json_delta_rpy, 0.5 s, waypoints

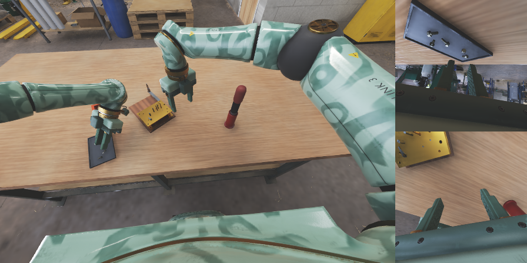R 544 21 138, -1 -1 -100, 61 -80 0, 70. L 442 346 49, -58 45 -68, -62 -79 0, 26. Base. Camera 175 -6 508, 54 -5 -84, -9 -100 0

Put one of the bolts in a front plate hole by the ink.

{"right": {"position": {"x": -0.2, "y": -0.4, "z": 0.7}, "rotation": {"roll": 0.1, "pitch": -0.5, "yaw": 0.1}}, "left": {"position": {"x": -3.8, "y": 2.3, "z": -8.0}, "rotation": {"roll": -0.1, "pitch": 0.0, "yaw": 0.0}, "grip": 0.14}, "base": {"forward": -0.3, "left": -0.5, "turn_left": 0.0}}
